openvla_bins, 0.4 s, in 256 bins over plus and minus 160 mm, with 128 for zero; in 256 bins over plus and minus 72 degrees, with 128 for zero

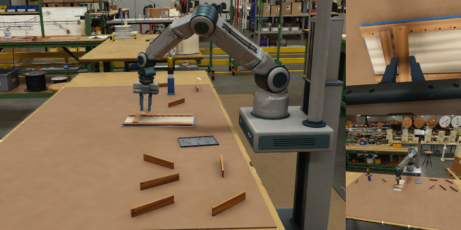R -125 -31 1823, -5 96 29, 100 7 -5, 24. Base. Camera 547, -2 -96 -28

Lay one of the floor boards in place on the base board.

123 144 125 128 128 128 48 128 128 128
